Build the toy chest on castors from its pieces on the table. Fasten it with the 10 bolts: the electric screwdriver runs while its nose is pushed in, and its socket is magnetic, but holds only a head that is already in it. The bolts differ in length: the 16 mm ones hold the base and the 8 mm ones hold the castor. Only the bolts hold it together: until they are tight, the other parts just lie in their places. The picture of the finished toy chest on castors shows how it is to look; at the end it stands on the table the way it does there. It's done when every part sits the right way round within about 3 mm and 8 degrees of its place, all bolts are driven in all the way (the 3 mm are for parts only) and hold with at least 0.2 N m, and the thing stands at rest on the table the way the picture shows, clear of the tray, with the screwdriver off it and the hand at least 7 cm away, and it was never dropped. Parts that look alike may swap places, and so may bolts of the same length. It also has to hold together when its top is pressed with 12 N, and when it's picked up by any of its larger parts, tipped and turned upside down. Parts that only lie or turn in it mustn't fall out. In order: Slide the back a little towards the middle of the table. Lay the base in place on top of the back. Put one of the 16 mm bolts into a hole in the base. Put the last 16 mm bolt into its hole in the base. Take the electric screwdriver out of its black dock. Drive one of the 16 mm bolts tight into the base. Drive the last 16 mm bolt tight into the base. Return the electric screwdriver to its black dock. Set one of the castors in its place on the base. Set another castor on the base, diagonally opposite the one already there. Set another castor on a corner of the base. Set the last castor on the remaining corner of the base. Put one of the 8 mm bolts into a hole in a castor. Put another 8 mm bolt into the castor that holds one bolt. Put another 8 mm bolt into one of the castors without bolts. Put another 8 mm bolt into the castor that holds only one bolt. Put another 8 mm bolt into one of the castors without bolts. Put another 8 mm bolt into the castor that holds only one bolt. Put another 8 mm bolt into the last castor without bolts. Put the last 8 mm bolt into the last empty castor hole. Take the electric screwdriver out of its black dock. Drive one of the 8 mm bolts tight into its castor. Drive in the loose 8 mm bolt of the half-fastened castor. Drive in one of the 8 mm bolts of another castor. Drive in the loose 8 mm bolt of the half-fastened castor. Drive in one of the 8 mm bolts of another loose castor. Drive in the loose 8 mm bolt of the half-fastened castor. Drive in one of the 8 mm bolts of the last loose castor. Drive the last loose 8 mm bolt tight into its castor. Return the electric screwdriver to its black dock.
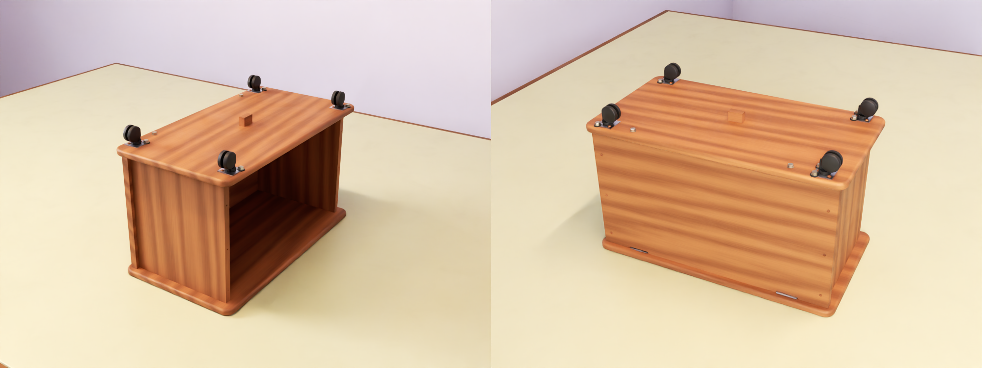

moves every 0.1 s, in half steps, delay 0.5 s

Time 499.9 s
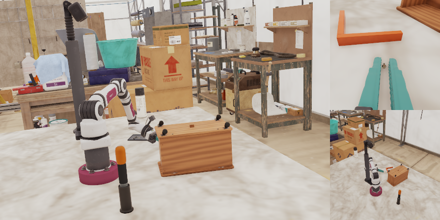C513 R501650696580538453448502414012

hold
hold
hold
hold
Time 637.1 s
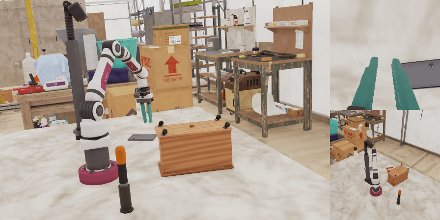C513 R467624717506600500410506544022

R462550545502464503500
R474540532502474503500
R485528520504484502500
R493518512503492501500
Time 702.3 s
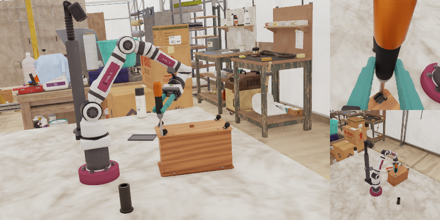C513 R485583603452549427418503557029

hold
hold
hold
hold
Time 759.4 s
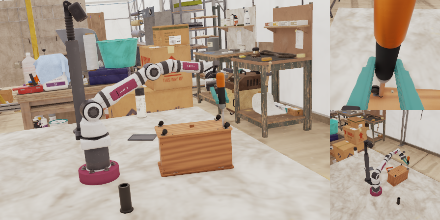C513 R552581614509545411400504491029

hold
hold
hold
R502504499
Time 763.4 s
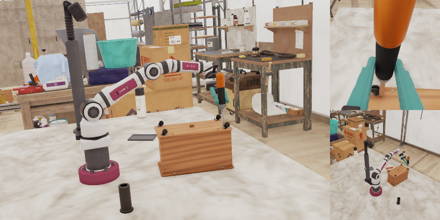C513 R552581614510545411400504491029

R502500499
hold
hold
hold
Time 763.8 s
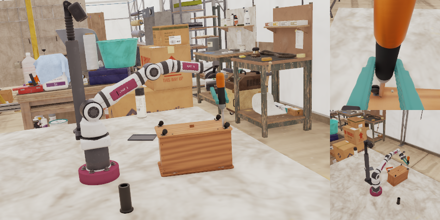C513 R552581614509544411400504491029

hold
hold
hold
R500502500
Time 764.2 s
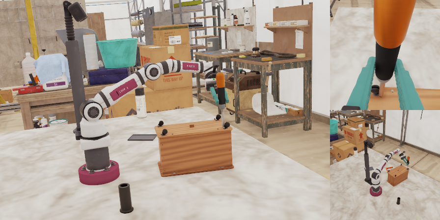C513 R552581614509545411400504492029

R500504500
hold
R502504499
R502506499
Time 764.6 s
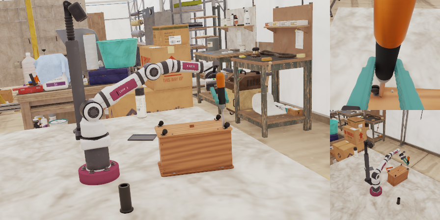C513 R552581614509545411400504491029

hold
hold
hold
R502506499
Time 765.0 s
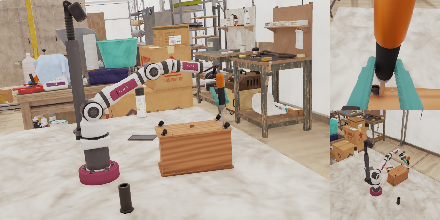C513 R552581614510545411400504491029

hold
hold
hold
R500506500
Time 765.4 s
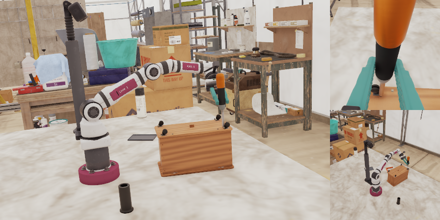C513 R552582614509545411400504491029

hold
hold
hold
R502506499
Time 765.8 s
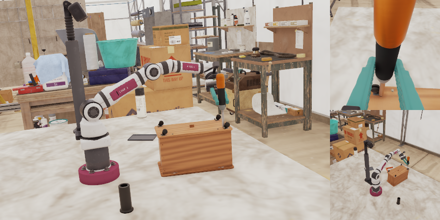C513 R552582614509545411400504491029

hold
hold
hold
hold
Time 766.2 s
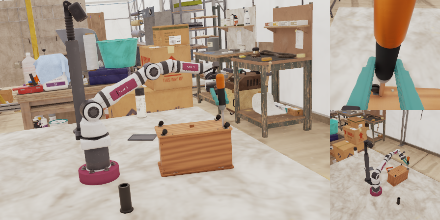C513 R552582614510545411400504491029

R502506499
hold
hold
hold
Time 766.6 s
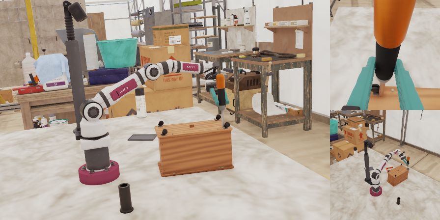C513 R552582614510545411400504491029

hold
hold
hold
hold
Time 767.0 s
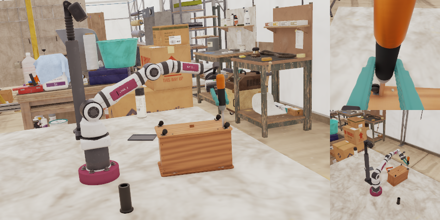C513 R552582614509545411400504491029

hold
hold
hold
hold
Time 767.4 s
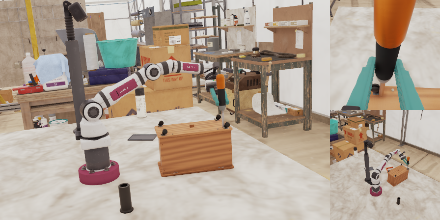C513 R552582614509545411400504491029

R500506500
hold
hold
hold
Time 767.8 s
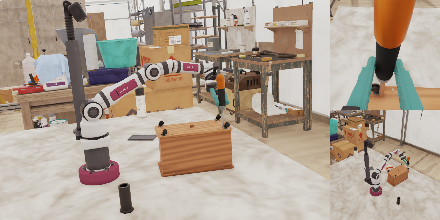C513 R552582614509545411400504491029

hold
hold
R502506499
hold
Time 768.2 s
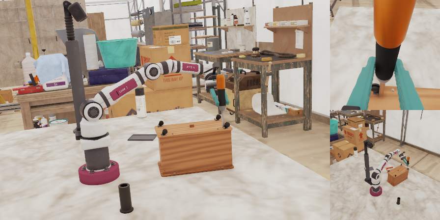C513 R552583614510545411401504490029

hold
R500506500
hold
hold
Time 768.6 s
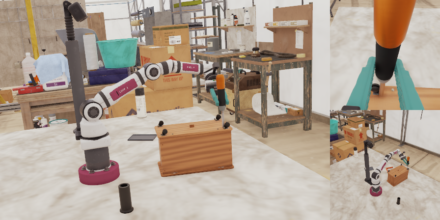C513 R552583614510545411400504491029

hold
hold
hold
hold
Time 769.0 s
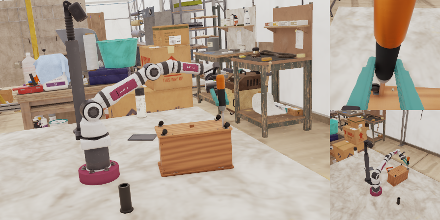C513 R552583614510545411400504491029

hold
hold
hold
hold
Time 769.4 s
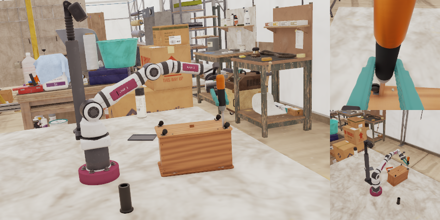C513 R552583614510545411400504491029

hold
hold
hold
hold
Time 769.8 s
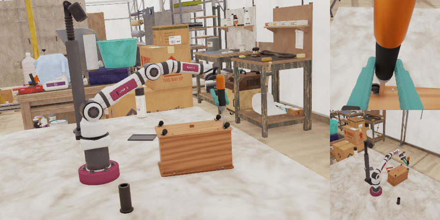C513 R552583614510545411400504491029

hold
hold
hold
hold
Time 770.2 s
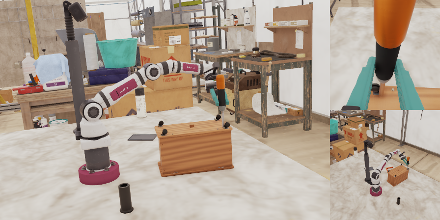C513 R552583614510545411400504491029

R502504499
R502502499
R502500499
R500498500
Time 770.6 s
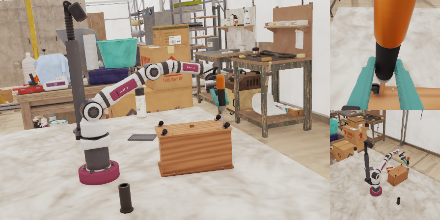C513 R552583614510545411400504491029

R500496500
R500496500
R500494500
R500488500
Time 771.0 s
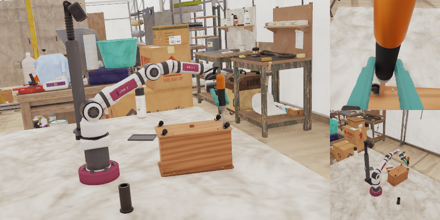C513 R552582614509545411400504491029

R500482500
R499478498
R499476496
R501476490
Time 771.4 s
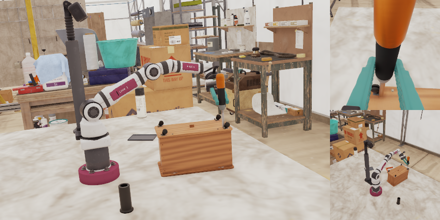C513 R552582614510545411400504491029

R502478484500500500500
R503482479503500501500
R503486479
R502490484
